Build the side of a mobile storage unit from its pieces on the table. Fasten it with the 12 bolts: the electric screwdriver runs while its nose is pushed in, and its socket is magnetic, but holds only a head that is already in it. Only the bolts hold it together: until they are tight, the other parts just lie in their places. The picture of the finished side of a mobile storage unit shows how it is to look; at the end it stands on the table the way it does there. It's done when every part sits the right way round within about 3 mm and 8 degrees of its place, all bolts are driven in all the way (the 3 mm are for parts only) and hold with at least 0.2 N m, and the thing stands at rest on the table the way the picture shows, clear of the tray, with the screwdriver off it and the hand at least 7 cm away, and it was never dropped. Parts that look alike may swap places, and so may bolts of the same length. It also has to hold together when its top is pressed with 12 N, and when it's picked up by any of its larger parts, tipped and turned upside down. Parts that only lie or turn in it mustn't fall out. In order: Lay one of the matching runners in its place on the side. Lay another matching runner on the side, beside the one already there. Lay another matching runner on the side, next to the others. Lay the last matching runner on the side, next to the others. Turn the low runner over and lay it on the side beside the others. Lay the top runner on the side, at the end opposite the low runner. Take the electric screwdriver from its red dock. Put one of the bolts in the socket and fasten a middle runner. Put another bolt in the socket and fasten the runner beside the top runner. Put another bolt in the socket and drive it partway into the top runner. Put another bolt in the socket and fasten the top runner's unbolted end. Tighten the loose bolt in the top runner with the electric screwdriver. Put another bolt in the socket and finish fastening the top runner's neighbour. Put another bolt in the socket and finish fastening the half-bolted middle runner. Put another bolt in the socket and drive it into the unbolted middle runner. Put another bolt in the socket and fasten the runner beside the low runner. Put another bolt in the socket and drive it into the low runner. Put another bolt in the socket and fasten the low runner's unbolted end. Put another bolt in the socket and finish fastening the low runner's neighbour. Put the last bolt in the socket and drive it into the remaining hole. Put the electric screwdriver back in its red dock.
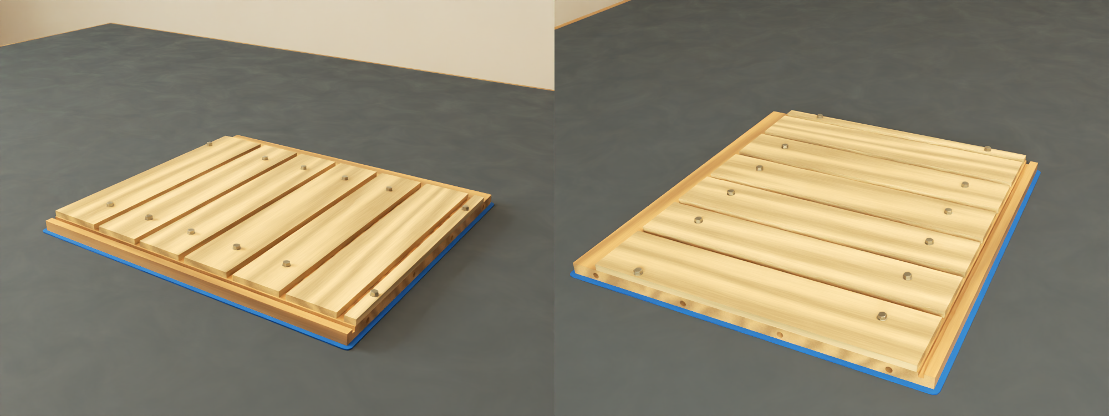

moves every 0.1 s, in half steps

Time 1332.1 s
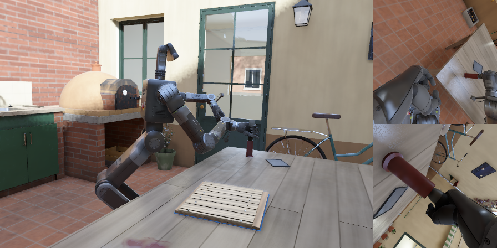C508 R616573668563510423575515564000t534549616i520537595m505537586r491531573l478531568e529580625 L570562772490538408431431478004t517467607i518439608m506457574r490460566l479461560e478523812

Rt483443508i503561531m499566540r496569550l494555542
R497496499500500500500t488465499i500543504r498561526l493565526
Rt493483497i498516497m500520502l496549502
Ri498510497m500510499r501514498l501520494
R498500496t498495498r500509498l501508496
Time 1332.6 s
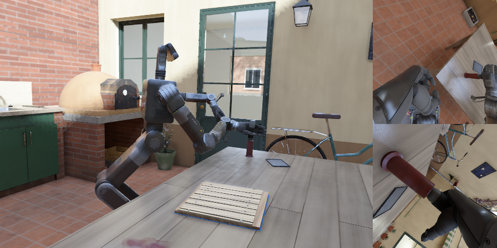C508 R616573668563510423575515564096t516490624i521603625m504601626r488600623l472596606e529580625 L570562772490538408431431478004t517467607i518439608m506457574r490460566l479461560e478523812

R496498502t499498499i500503499l500508496
R486496513l500506497
R475492526r500501500l500503498
R467492534
R464492540
